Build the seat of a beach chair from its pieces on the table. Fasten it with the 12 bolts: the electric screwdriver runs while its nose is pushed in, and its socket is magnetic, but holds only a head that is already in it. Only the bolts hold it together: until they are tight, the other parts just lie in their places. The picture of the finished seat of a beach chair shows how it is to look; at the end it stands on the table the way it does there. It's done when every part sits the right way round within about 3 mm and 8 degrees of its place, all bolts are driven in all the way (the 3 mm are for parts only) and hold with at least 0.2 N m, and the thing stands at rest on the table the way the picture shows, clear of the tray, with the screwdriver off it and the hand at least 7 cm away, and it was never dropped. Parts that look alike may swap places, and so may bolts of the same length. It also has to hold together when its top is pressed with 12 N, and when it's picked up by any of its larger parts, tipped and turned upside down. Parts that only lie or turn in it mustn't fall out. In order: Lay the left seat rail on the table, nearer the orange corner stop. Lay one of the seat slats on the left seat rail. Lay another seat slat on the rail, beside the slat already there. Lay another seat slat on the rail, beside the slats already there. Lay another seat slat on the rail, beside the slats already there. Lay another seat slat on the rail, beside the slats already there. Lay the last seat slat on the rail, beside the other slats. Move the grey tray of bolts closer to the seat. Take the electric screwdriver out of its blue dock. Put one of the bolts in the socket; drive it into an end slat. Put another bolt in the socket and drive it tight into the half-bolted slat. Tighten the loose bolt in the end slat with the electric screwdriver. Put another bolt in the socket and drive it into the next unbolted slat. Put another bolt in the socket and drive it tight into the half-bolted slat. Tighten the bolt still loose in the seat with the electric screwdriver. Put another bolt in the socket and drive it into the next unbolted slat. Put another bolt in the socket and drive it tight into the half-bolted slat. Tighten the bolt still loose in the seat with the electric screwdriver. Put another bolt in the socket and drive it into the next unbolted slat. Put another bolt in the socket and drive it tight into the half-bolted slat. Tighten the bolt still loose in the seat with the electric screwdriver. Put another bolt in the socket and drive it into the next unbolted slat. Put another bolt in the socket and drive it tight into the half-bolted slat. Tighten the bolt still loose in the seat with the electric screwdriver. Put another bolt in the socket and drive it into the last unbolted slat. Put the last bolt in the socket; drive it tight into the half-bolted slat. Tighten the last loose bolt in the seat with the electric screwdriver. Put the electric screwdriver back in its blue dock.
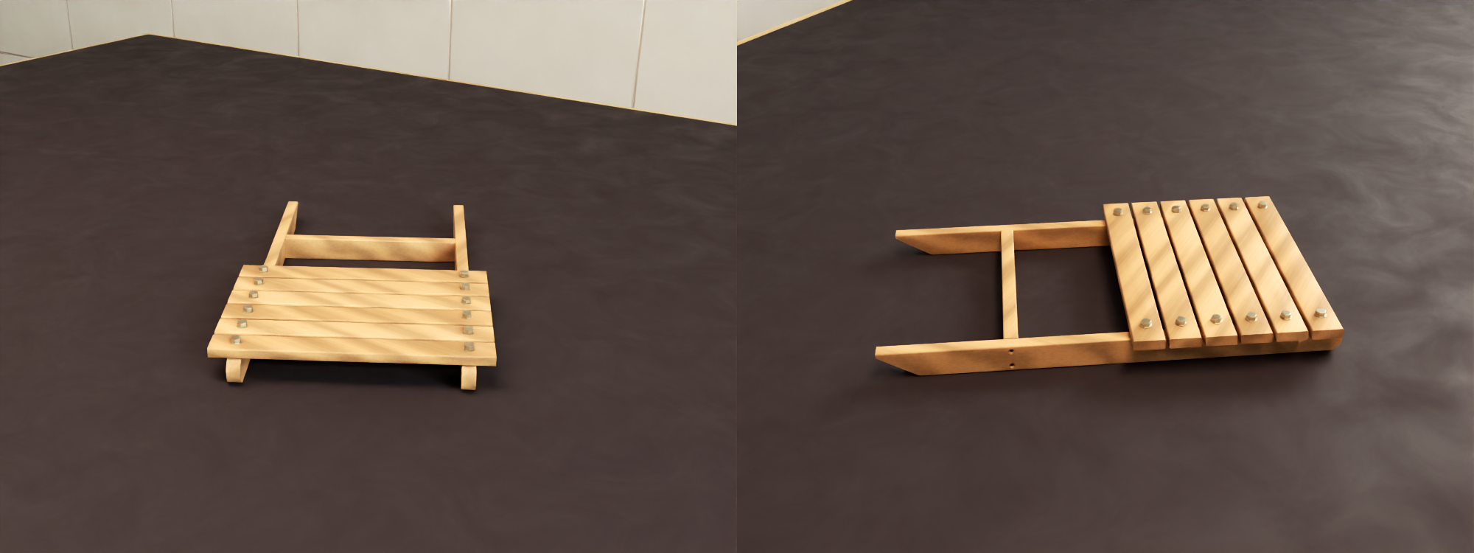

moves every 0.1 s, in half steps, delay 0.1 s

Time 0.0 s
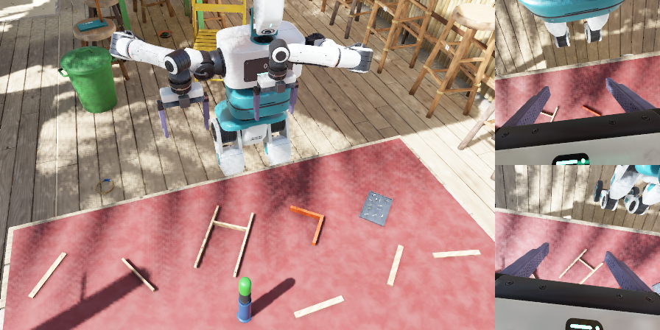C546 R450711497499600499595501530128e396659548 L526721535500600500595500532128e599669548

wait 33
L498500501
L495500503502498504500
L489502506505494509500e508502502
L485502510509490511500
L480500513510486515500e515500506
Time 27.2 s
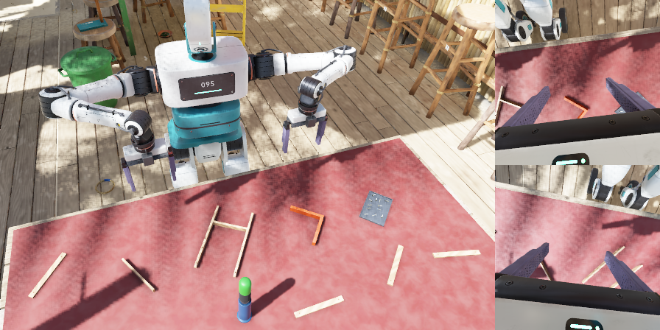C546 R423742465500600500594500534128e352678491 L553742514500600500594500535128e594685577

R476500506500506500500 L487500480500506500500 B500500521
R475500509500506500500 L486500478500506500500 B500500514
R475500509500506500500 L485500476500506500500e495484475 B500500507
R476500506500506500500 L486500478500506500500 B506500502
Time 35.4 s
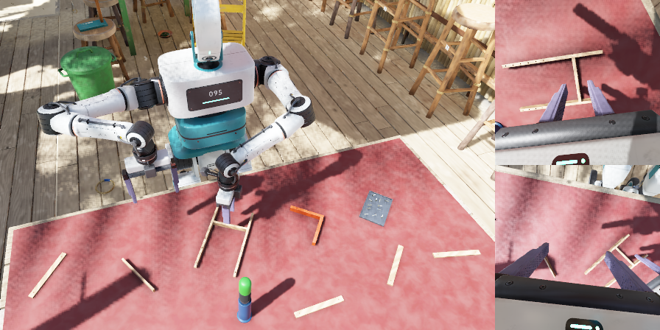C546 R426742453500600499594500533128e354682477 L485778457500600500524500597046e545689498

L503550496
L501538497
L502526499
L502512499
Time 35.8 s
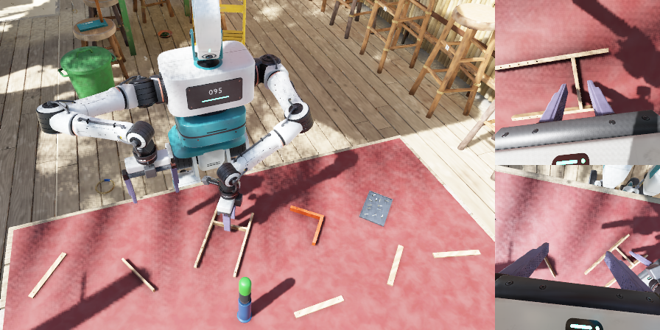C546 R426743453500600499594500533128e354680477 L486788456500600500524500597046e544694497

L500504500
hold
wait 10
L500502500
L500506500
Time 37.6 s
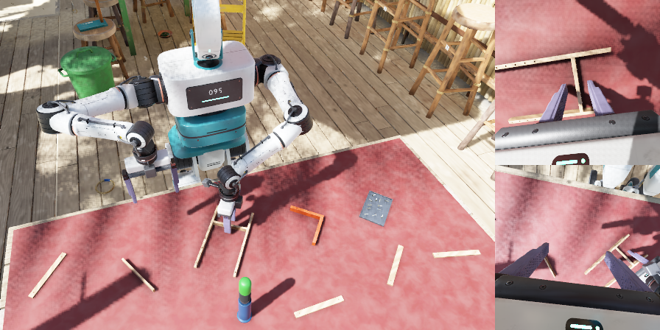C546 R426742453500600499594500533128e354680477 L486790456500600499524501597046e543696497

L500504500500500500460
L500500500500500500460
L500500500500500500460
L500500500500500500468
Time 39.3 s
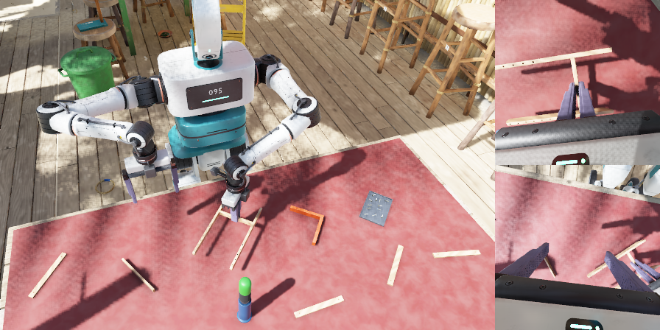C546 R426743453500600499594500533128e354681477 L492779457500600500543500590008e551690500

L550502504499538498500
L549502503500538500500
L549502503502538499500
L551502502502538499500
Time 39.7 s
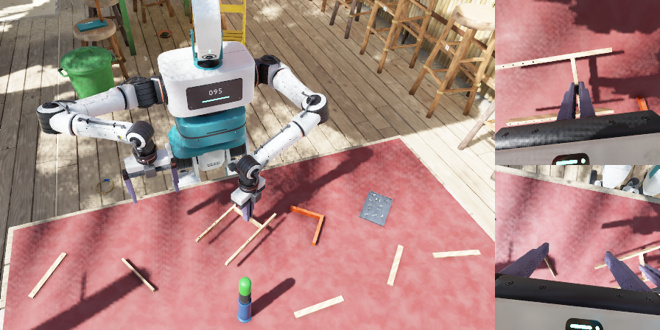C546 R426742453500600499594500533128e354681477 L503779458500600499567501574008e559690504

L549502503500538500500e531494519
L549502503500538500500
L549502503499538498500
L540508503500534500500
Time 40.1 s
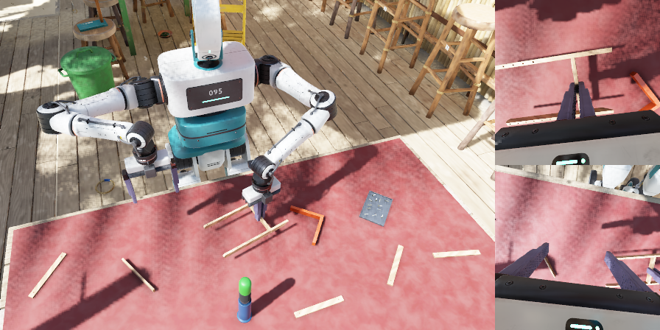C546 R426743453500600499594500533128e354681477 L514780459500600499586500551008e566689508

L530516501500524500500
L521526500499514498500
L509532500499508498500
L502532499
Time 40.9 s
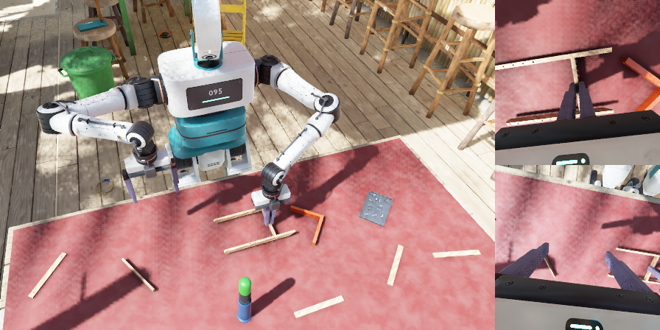C546 R426742453500600499594500533128e354681477 L522789459501600499595500532008e569695511

hold
hold
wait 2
L498502501
L498506501
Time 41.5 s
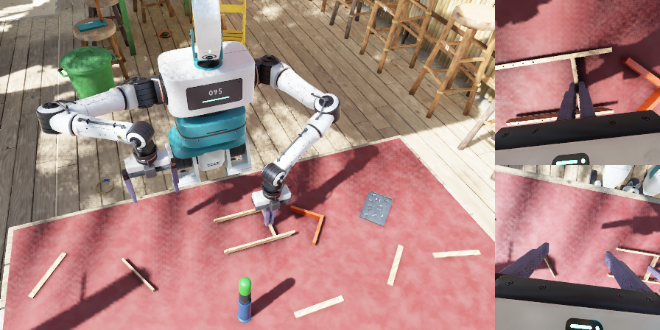C546 R426742453500600499594500533128e354681477 L522789459500600499595500532008e570695511

L500508500
L500508500
L500508500
L500508500
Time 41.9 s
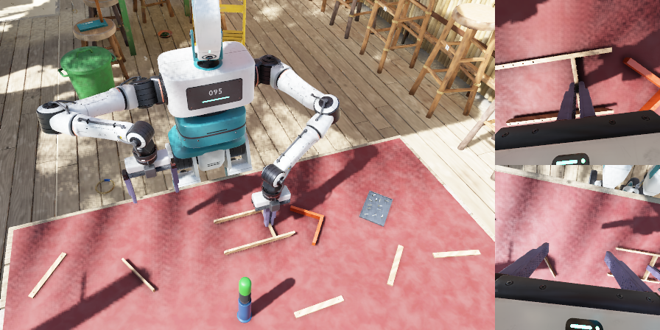C546 R426742453500600499594500533128e354681477 L522791459500600500595500532008e569696511

hold
L500502500500500500538
hold
hold
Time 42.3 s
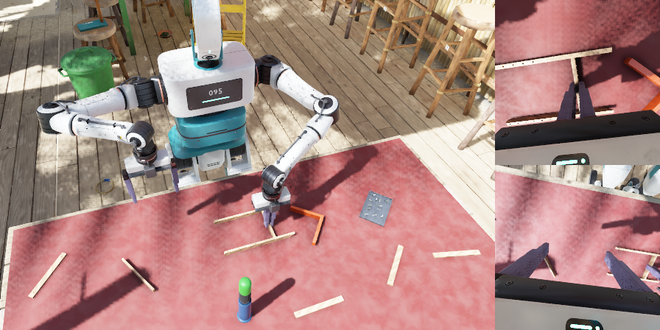C546 R426742453500600499594500533128e354681477 L522792459500600500595500532008e569697511

hold
hold
hold
hold
hold
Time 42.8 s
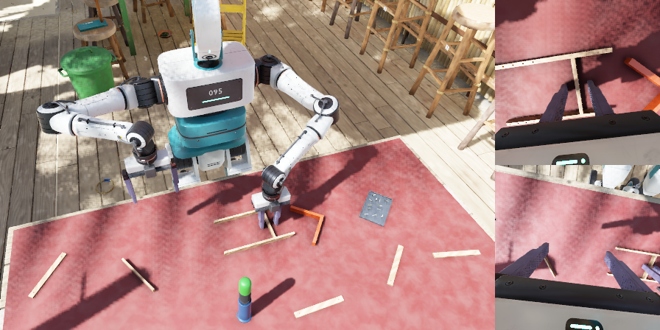C546 R426742453500600499594500533128e354681477 L522792459500600499595500532046e569697511

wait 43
R500500500500500500496
R499504494500498500500 L500494500
R498512483500496500486 L500484500e500484500
R493524467500490500500 L503470501
R490534448500486500486 L505456504
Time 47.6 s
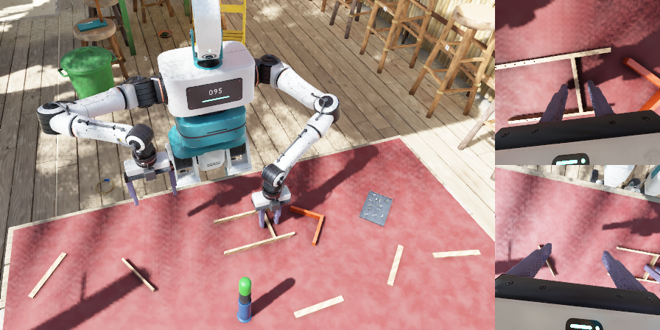C546 R426744450500600499594501535114e354681477 L522789459500600499595500532046e569695511

R488544436500482500500 L513448516
R487548432498480501487 L527446528500500500504
R486550430498480501500 L538450541
R485550428497480499488 L547456552
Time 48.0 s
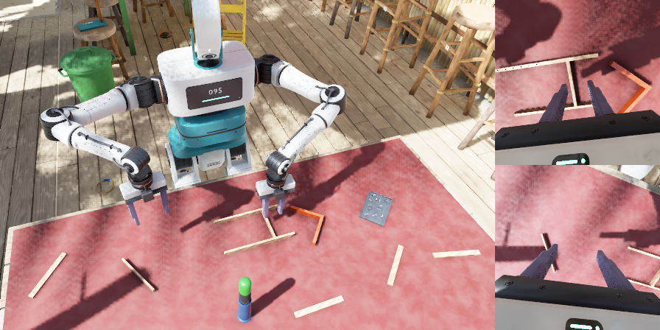C546 R423754436499600500588501548089e357684474 L526778464500600499595500532046e574689515

R487550427497480499500 L551460559502498499500e550470562
R486550425498480501488e528512476 L554462561
R487552427498478501500 L554460561
R489552426497478499489 L554460561
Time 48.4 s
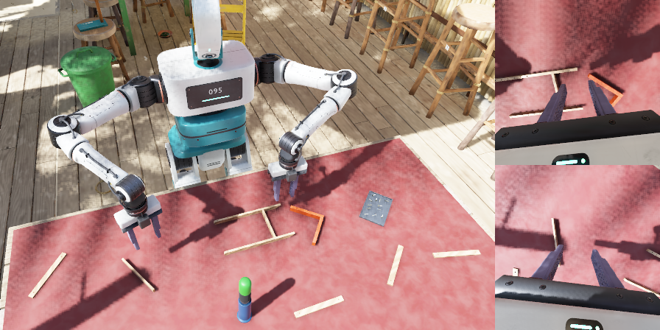C546 R421765420499600500579500561064e362687469 L537769477500600499595500532050e585683529

R488550429497480499500 L554462561
R488544433497482499496 L554462561
R491536446497486499500 L553462560502498499500
R493524463498490501500 L551464554
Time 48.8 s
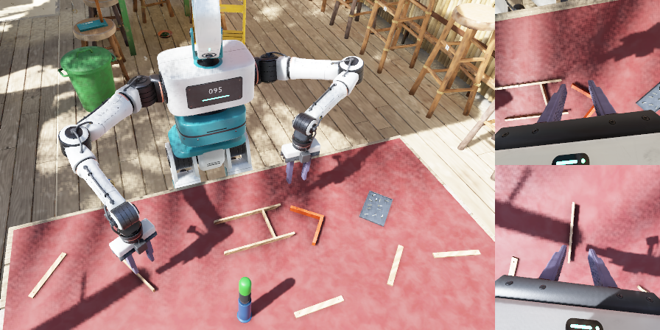C546 R418776405500600500570500572049e371692463 L549760491500600499595500533050e594680547

R497512479498494501500 L540472544
L528482530
L516490516
R500500500
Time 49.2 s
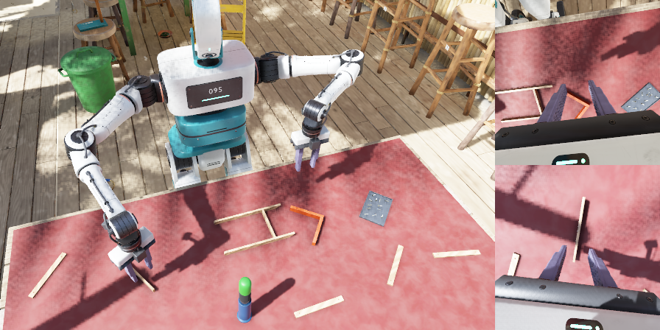C546 R417779402500600500567501574049e375694461 L556754499500600499594500533050e598682562

hold
hold
hold
hold
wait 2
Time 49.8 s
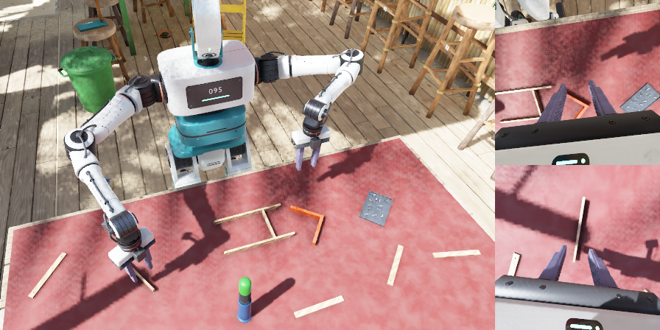C546 R417779402500600499567501574049e375694461 L557754500501600499594500533050e598682563

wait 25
R500502500500500500496
R494510506
R486520512500500500487
R476534518
R469546522
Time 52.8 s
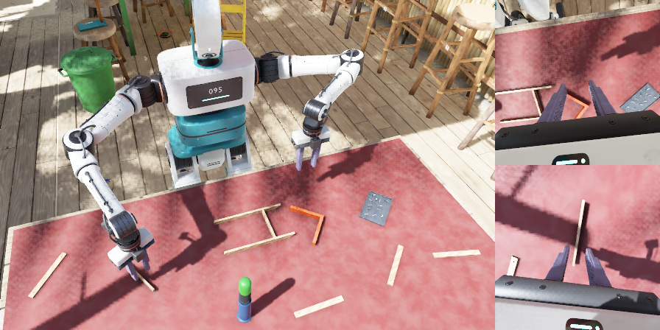C546 R415782403499600499567501574036e373695462 L557754500501600499594500533050e598682563

R474546519
R484538513
R494524506
R496514502500500500503
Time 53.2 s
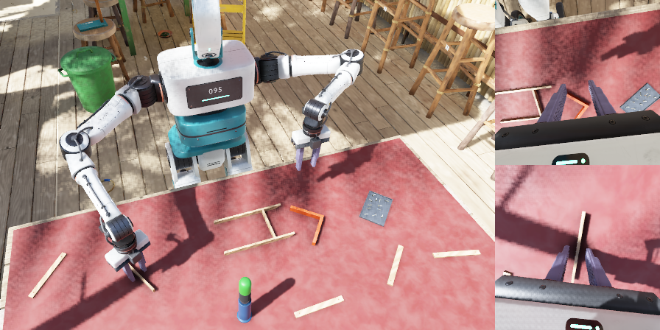C546 R411791407500600499567501574036e369699465 L557754500501600499594500533050e598682563

R499506498
R500502500
hold
R500500500500502500503
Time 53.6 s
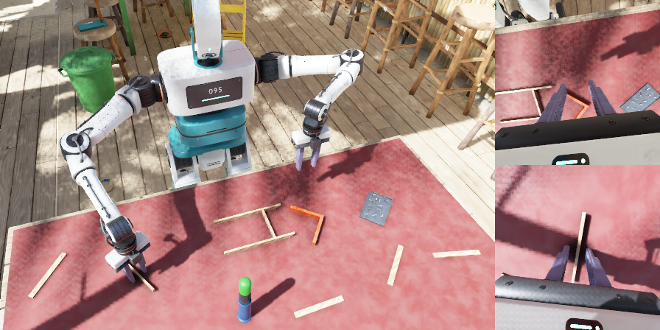C546 R410792407500600499567501574040e369699465 L557754500501600499594500533050e598682563

R500500500500500500494
hold
hold
R500500500500502500504
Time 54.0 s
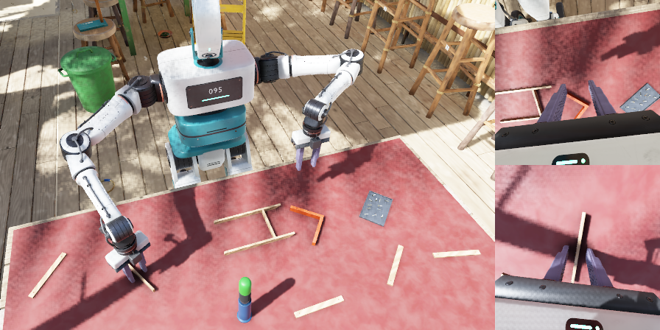C546 R410792407500600499567501574039e369699465 L557754500501600499594500533050e598682563

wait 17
R500500500500500500466
hold
hold
hold
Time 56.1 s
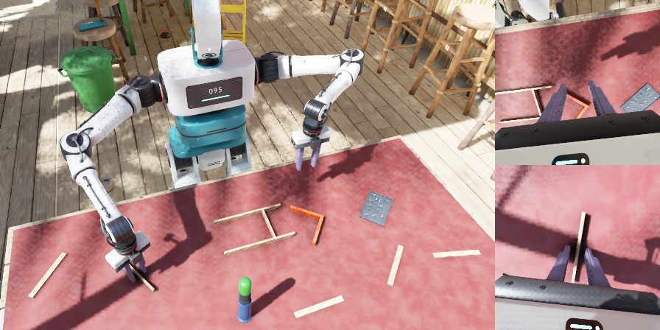C546 R410792407500600499567501574033e369699465 L557754500501600499594500533050e598682563

hold
hold
hold
R499494498 L492496493498500508500
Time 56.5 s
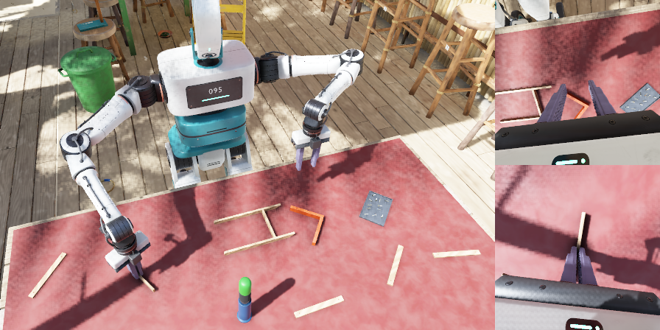C546 R410792407500600499567501574005e369699465 L557754500501600499594500533050e598682563

R499484498 L481494483495500516503
R503468501 L463492470490500528500
R504454503 L443486458486500542500
R515448510500502500500e493472504 L430480447483500553495
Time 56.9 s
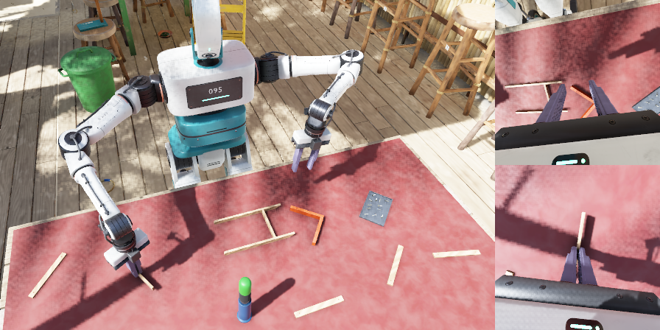C546 R411787407500600499567501574005e368698465 L551753495484599494593517533053e598683564

R531450519500504500500 L423476440480500559494
R550454529500508500500 L421474436477500563500
R563460540502510499500 L422472438478500564497
R571460546502512499500 L424466437478498564500
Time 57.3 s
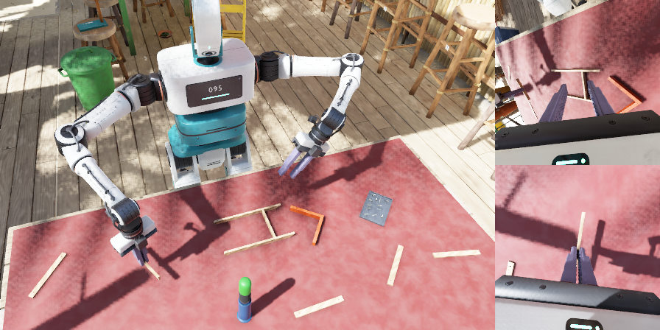C546 R419776412500600498571501571005e367693466 L535747481444580480576560527046e599687565

R572462545502512499500e519480489 L424464437479498562500
R572462545502512499500 L427466438479500562500
R572462545502512499500 L428464439478500564500
R575460545502512499500 L431464442479498562503e479590461
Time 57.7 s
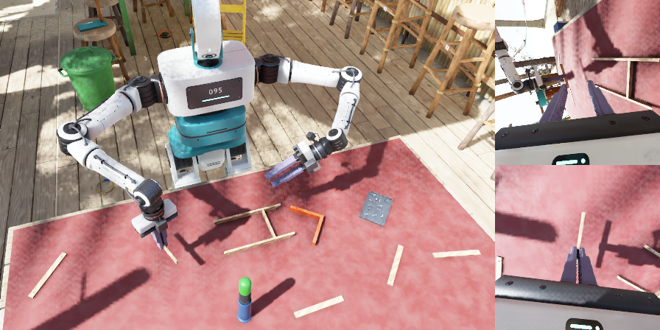C546 R435768422500600498577501564005e370689464 L519740467414542470540591515046e598698559

R573462546501512502500 L439468447481498556500e470604462
R572462545500512500500 L454476462486498544500
R572462545502512499500 L469484473490498531497
R572460545502512499500e549474485 L485488485493500516500
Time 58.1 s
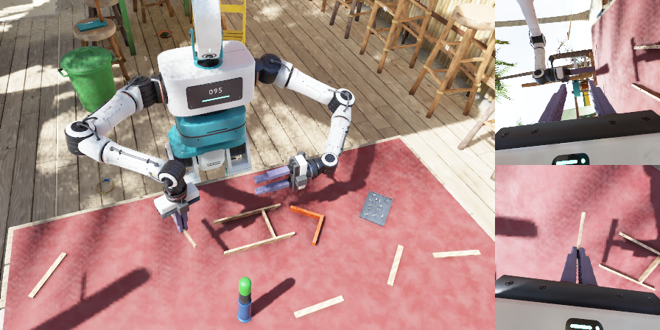C546 R451759433500600499583501556005e379685460 L508734457406504466504600502049e593717551

R572462545500510500500 L495496496498500505500
R573462546500510500500
R573462546502512499500
R574462544502512499500
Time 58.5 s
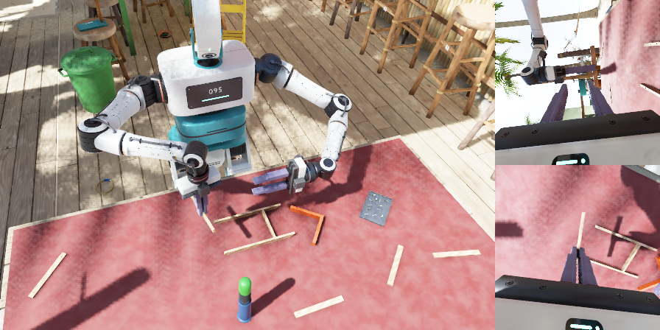C546 R467750443499600499587501549005e391680457 L507733456406499466499600501044e590722549

R573462542500512500500e564470497
R573460542499512498500
R572460545501512497500
R570464544502512499500
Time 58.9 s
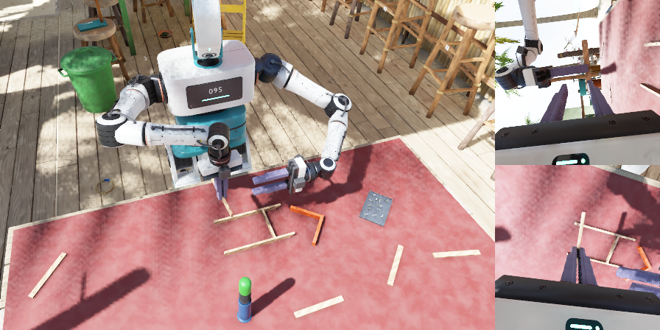C546 R483742453499600499592501540005e405674456 L507733456406499466499600501044e590722549

R565468539500510500500
R551474531500508500500
R537482521499506498500e533482509
R520492512
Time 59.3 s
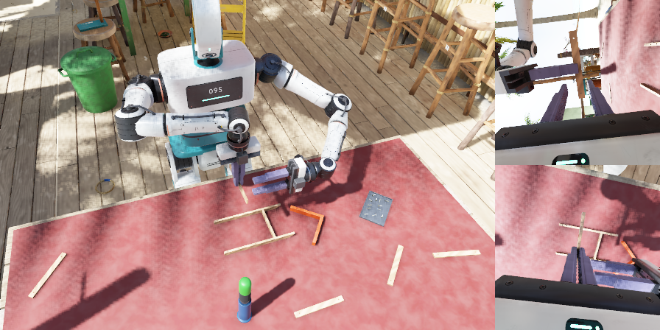C546 R495735461499600499594501533005e419670458 L507733456406499466499600501044e590722549

hold
R500498500
hold
hold
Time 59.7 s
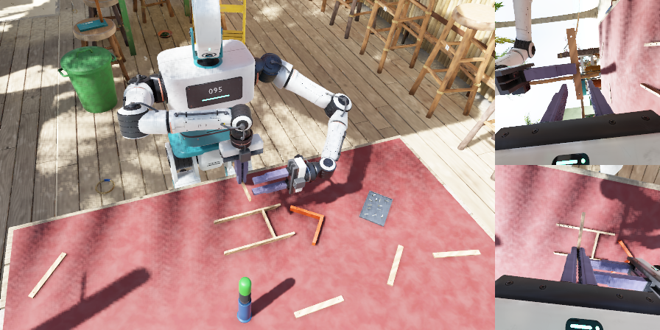C546 R497734462500600499595501533005e421668459 L507733456406500466499600501044e590722549

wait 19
L495500498500500500494e496512500
L486500496
L478500494498500501487
L472500490497500499500e485522490
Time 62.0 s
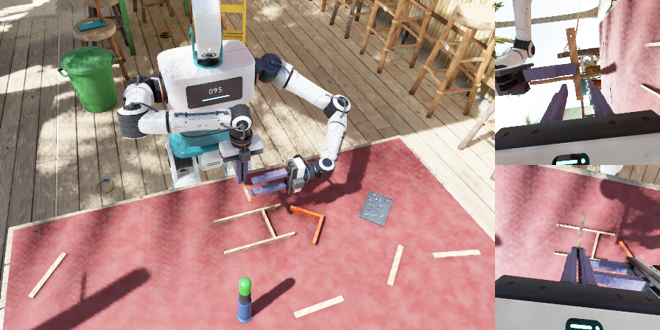C546 R497734462500600499594501533005e421668459 L506733456406499466499600501039e589724549

L475502491
L484500495e489518497
L492500498
hold
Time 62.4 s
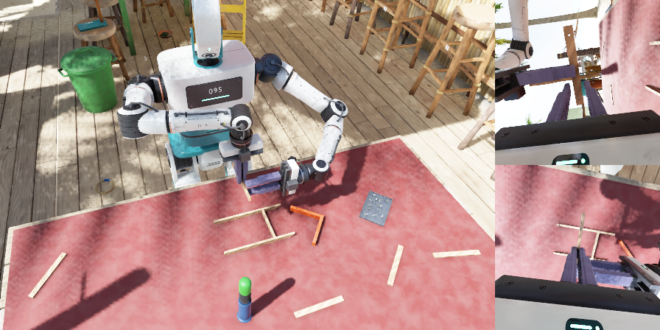C546 R497734462500600499594501533005e421668459 L501733454406499466500600499031e587728547

hold
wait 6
L500498500500500500468
hold
L500500500
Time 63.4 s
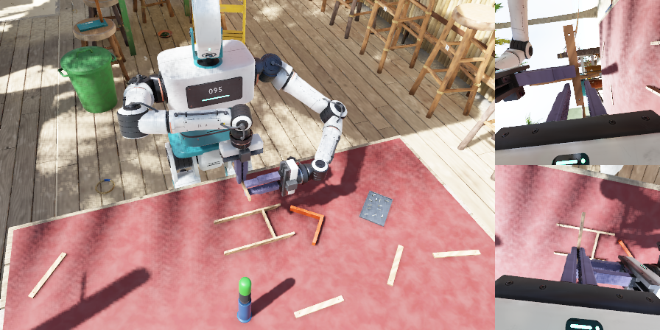C546 R497734462500600499594501533005e421668459 L500733454406499466500600500031e586728547

hold
hold
hold
hold
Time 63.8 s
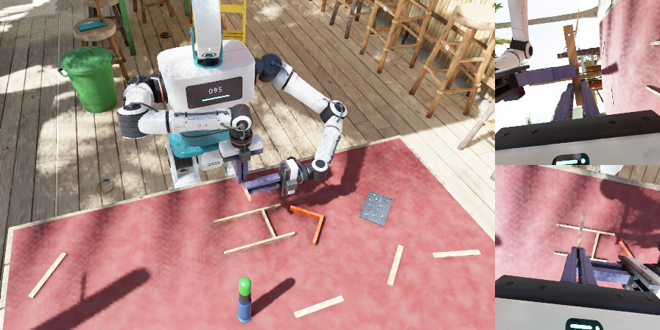C546 R497734462500600499594501533005e421668459 L500733454406499466500600499017e586728547

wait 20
R500502500500500500531
hold
hold
R500500500
hold
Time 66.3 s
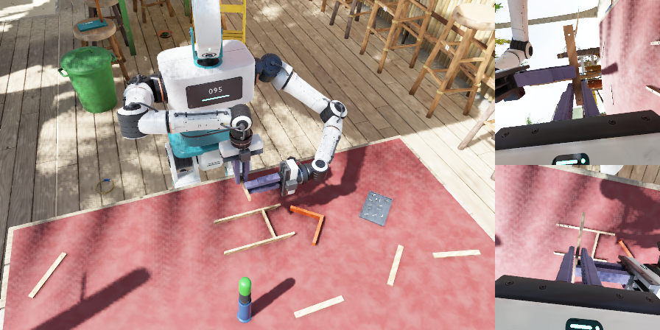C546 R497735462500600499594501533026e421668459 L500733454406499466500600499017e586728547

hold
hold
R500490500
R500478500
R495464498 L500502500501500497500
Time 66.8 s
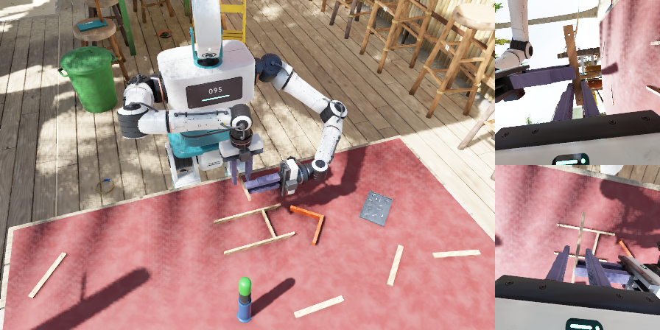C546 R497734462500600499594501533036e421668459 L500733454406499466500600500017e586728547

R487460498500500500505 L499508498502500495500e499502498
R466476496 L494524494506500481500e498498492
R443500492501500502503 L489542488511500466500
R423520490 L486558483515500453500
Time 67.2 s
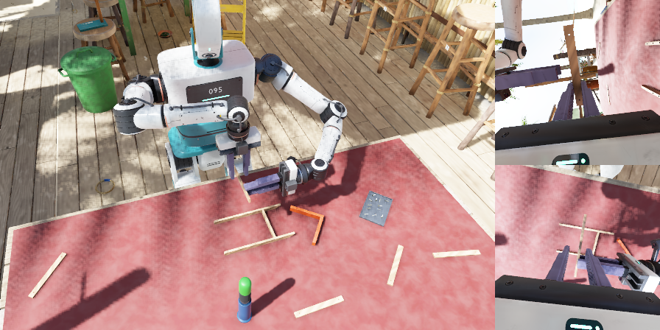C546 R493727462500600499594500533036e417665460 L500736453406506467506600502017e586728546

R415534490500500500506 L488572482519500439500
R410538490e409520500 L489578481521500434500
R410538490501500502504 L493578479522500433500
R410540490 L496578480522500433500
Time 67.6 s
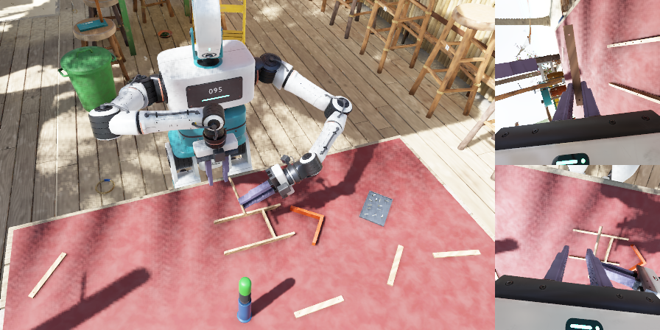C546 R475733459500600499594500533039e399669458 L496750449417548471546588515017e587714535

R410542490501500502506 L497576479521500431500
R410540490e415526524 L498572480521500431500
R411542492 L501568481520498432500e392442407
R412540489 L502564483519498435500
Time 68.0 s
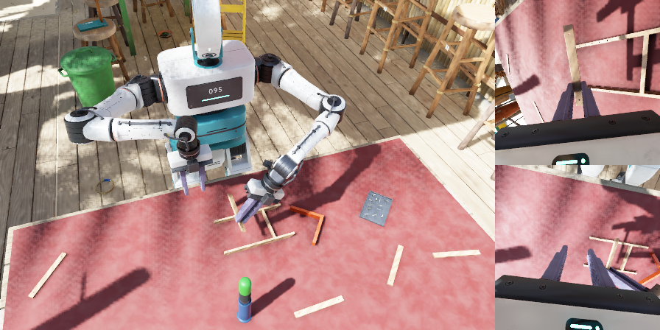C546 R455742456500600499594501533045e379676462 L495767445452587484582550527017e573699514

R409540488501500502504 L500556484517500440500
R414538488 L499542489514500456500
R420534492 L499526494509500470500
R441526496 L499514498
